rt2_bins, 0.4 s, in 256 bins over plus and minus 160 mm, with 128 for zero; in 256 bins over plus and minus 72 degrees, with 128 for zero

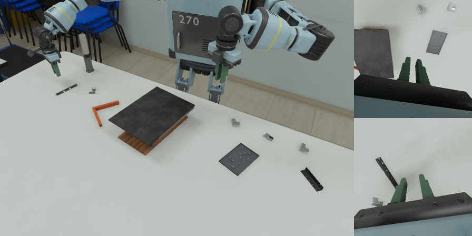R 299 -710 68, 1 4 -100, -52 -85 -4, 30. L 421 168 317, 0 0 -100, 50 87 0, 14. Base. Camera 1220 262 826, -71 -22 -67, -32 95 3

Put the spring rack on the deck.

0 154 148 124 129 128 135 186 128 128 128 128 128 128 224 128 128 128
